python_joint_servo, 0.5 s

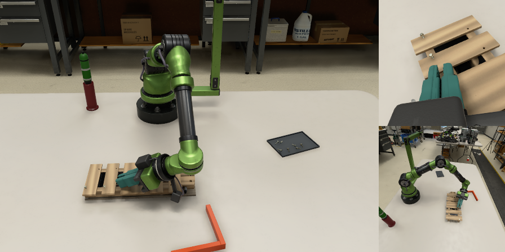R joints -16 56 -6 78 -78 101 107, 455 -75 63, -22 -84 -50, -97 26 -1, 6. Camera 1177 86 723, -83 2 -56, 3 100 0
arm.servo_j([-0.282, 0.980, -0.112, 1.364, -1.358, 1.763, 1.866])
arm.gripper.move(0.006)

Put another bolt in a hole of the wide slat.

arm.servo_j([-0.323, 1.038, -0.154, 1.326, -1.395, 1.827, 1.840])
arm.gripper.move(0.004)
